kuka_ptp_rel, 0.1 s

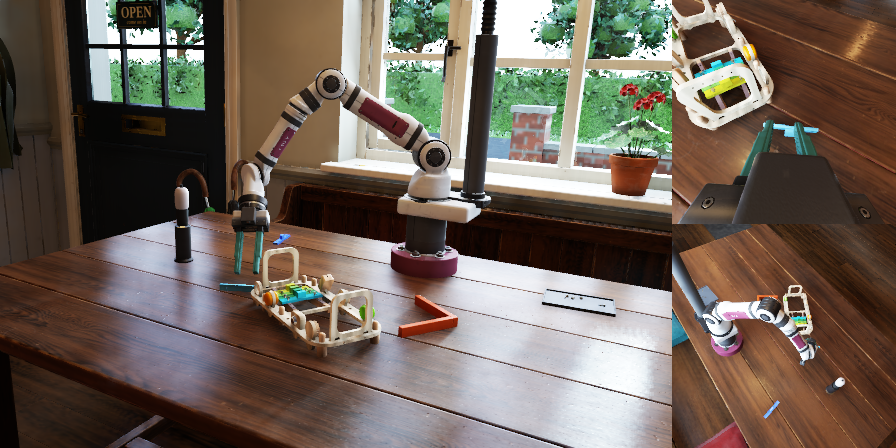R joints 56 52 96 45 57 -145, 377 -278 49, 57 33 -75, 44 -89 -5, 30. Camera 1375 488 471, -85 -46 -24, -49 87 3

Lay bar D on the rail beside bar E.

PTP_REL {A1 0.95, A2 1.42, A3 0.09, A4 2.91, A5 0.73, A6 -4.44}
